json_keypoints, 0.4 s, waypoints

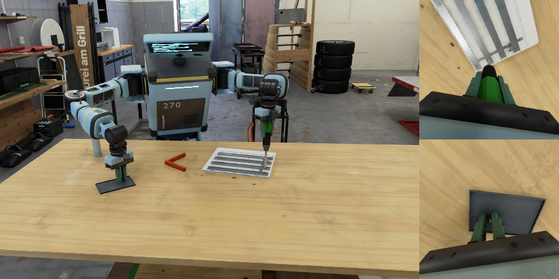R 525 -340 16, 0 0 -100, 57 -82 0, 13. L 582 296 178, 0 -1 -100, -32 95 -1, 33. Base. Camera 1881 -287 681, -91 23 -35, 25 97 -2
{"right": {"points": [525.1, -340.4, 136.0, 515.1, -326.8, 16.0, 534.1, -353.9, 15.9]}, "left": {"points": [582.6, 296.3, 298.0, 573.8, 320.4, 177.8, 591.0, 270.6, 178.1]}, "base": [0.0, 0.0, 0.000]}

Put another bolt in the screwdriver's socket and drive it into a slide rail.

{"right": {"points": [523.1, -341.9, 145.4, 512.9, -328.1, 25.5, 531.9, -355.2, 25.3]}, "left": {"points": [582.7, 296.5, 295.4, 579.3, 305.5, 175.4, 585.8, 286.6, 175.5]}, "base": [-0.1, -0.2, 0.000]}
